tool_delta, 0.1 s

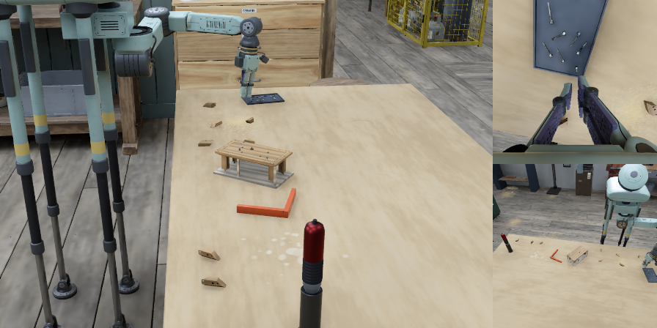R -9 713 2260, -11 99 -6, 46 0 -89, 10. Base. Camera 760, 0 41 91, 100 0 0

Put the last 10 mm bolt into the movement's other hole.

R507496505501475501500 B500500500
